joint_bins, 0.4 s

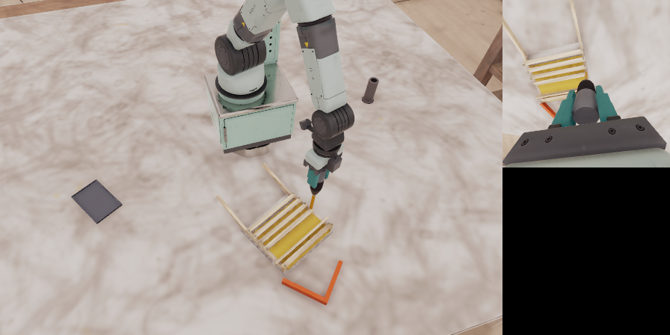R joints -16 28 0 124 0 29 -8, 372 79 196, -1 0 -100, -40 92 0, 36. Camera 901 -280 1010, -59 19 -78, 30 95 0

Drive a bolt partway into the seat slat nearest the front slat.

128 130 128 129 128 125 128 1
